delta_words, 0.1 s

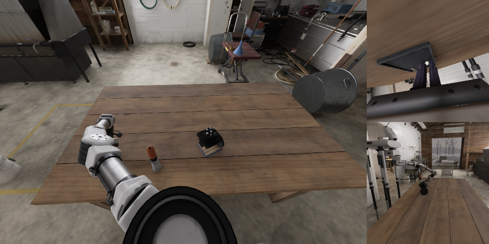R -431 692 335, -1 67 -74, 99 -10 -11, 8. Base. Camera 1472, 0 75 67, 100 0 0

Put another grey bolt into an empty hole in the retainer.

R up 14 close 8
